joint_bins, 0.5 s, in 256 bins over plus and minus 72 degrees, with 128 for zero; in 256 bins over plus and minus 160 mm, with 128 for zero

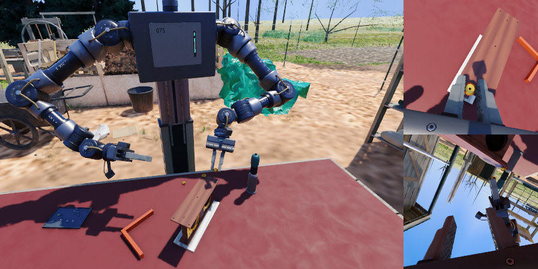R joints 26 62 -84 107 19 24 3, 409 -200 243, 45 89 -9, -71 30 -64, 44. L joints 41 32 -84 114 -16 -57 -95, 467 53 177, 55 -40 -73, -46 -88 14, 17. Torso joints 907. Base. Camera 1040 -177 665, -84 26 -48, 30 95 -2

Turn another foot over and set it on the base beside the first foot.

128 128 128 128 128 128 128 102 130 126 125 125 124 125 123 0 128 128 128 128
